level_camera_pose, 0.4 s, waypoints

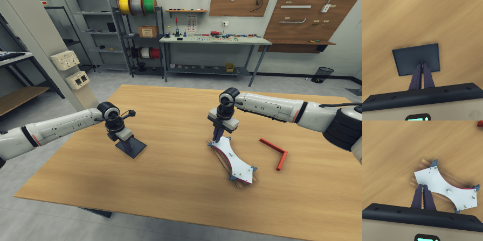R 186 513 390, 1 100 0, 65 -1 -76, 6. L -281 554 360, -1 100 1, 85 1 -53, 8. Base. Head 0 44. Camera 571, 0 69 72, 100 0 0
R546628348501600500565499424006 L430639340499600501585501447008 B500500500 E500500

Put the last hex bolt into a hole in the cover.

R546629348501600500565499424000 L430640340499600501585501447009
